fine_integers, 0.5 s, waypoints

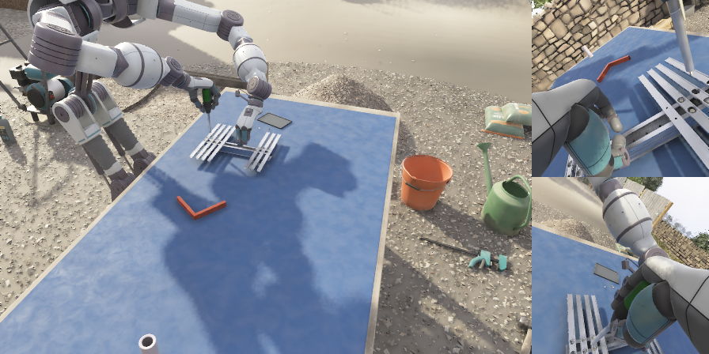R 540 -42 206, 13 17 -98, 55 81 21, 17, tips 22 38 153, 34 74 154, 9 76 154. L 695 -33 45, 0 -14 -99, -1 99 -14, 0, tips 24 -44 133, 27 -72 135, 9 -54 93. Base. Camera 1231 -1426 968, -24 77 -59, 95 31 2
53974,-4181,20623,9055,29181,3052,1679,2158,3783,15274,3404,7366,15427,870,7638,15380,69456,-3255,4468,115,-31309,2135,0,2442,-4427,13295,2707,-7217,13548,860,-5380,9330,0,0,0

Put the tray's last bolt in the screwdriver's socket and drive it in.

53976,-4172,19931,9052,29177,3053,220,2490,6786,14169,3048,5988,14925,791,6075,14680,69443,-3254,4482,115,-31312,2133,0,2454,-4453,13315,2716,-7193,13565,859,-5392,9267,2,2,1
